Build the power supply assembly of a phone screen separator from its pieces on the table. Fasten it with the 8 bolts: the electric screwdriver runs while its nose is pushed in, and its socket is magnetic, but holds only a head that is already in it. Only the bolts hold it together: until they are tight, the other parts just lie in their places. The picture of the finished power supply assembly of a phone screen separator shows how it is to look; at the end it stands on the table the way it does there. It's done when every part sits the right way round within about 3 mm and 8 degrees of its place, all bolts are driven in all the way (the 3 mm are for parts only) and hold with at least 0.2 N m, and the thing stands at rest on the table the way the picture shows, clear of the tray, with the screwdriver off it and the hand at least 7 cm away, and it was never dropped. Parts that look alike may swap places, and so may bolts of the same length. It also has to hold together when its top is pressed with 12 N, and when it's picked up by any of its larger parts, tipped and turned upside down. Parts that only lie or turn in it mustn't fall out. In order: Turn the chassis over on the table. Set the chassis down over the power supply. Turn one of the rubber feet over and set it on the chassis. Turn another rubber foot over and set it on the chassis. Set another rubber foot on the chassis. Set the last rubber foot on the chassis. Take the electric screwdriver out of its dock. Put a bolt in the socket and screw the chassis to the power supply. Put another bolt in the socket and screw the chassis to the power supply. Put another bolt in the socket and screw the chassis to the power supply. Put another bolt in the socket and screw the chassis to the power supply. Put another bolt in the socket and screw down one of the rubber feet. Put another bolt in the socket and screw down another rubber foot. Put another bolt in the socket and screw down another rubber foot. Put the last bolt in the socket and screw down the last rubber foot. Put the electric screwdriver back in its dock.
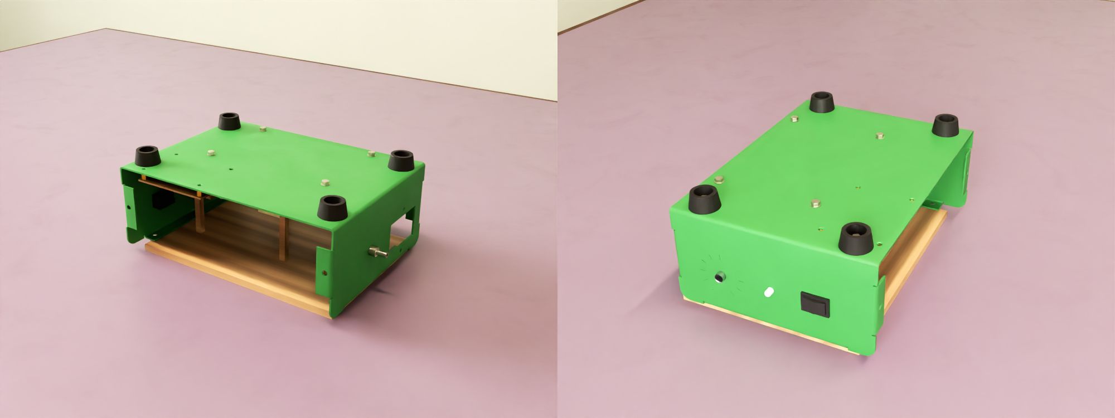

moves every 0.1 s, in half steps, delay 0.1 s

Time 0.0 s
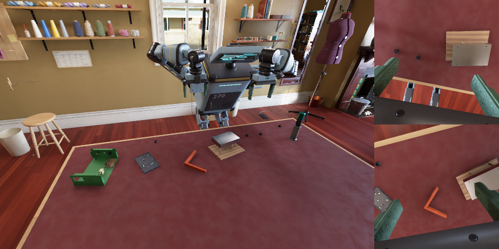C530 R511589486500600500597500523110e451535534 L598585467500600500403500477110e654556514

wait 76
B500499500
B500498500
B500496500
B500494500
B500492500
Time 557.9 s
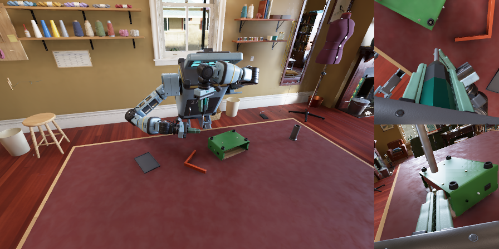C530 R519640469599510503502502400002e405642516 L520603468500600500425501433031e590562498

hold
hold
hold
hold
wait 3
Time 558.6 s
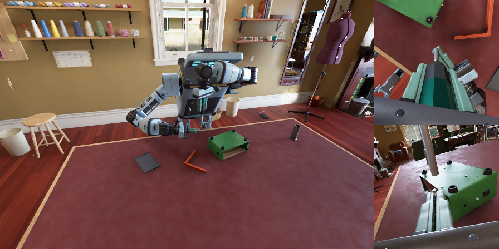C530 R520640469600509503503500400002e406643517 L520602468500600500425500433031e590562498

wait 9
L497502504
L494508506
L492516507500498500500
L492520507500492500500
L494518506500474500500
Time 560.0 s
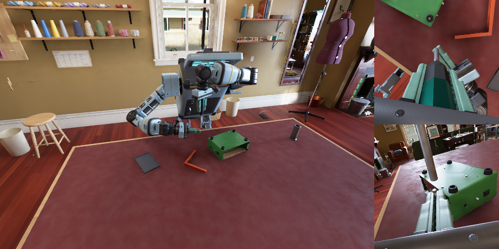C530 R519640469600509503503500400002e406643517 L519605469500600500426501432031e589564497

R500498500 L495512503500452500500
L498506501500434500500
L498504501500424500500e499482507
L500502500500418500500
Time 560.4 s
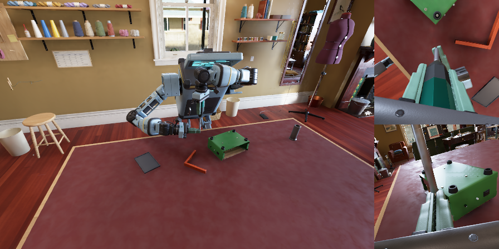C530 R519640469600509503503500400002e406643517 L518608469501600500459501409031e589562498

L500502500501412502500
L500502500501412502500
L498500501500410500500
L498502501500414500500
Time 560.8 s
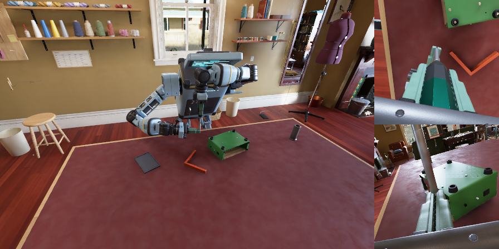C530 R519640469600509503503500400002e406643517 L518608469500600501515501401031e589559499

L498502501500416500500e497478511
L500502500500430500500
L498502501500450500500
L498500501499470503500
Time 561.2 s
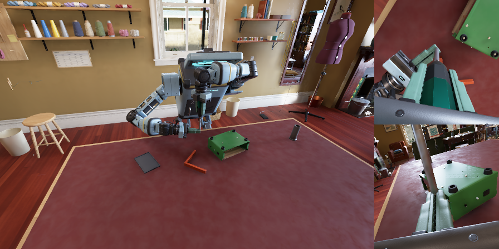C530 R519640469600509503503500400002e406643517 L518608469500600500569500428031e588555501

L498500501499488503500
hold
L498500501
hold
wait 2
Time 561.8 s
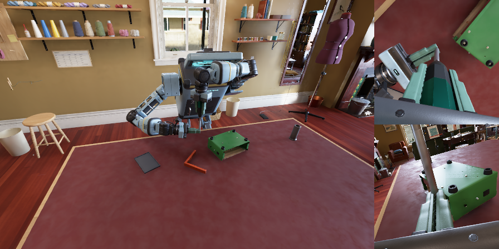C530 R519640469600509503503500400002e406643517 L518608469500600500578500438031e588554502

hold
hold
hold
hold
hold
hold
L500500500501500502500
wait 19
R500500500500500500515
R500500500500500500510
hold
